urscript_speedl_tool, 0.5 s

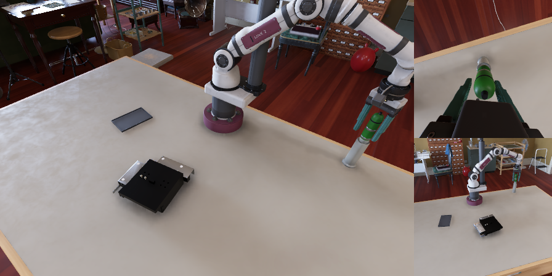R 507 491 558, 0 100 0, 53 0 -85, 50. Camera 652, 1 68 73, 100 -1 0

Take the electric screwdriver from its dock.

speedl(in_tool([0.037, 0.002, 0.001, 0.00, 0.00, 0.00]), a=5)
rq_move(96)
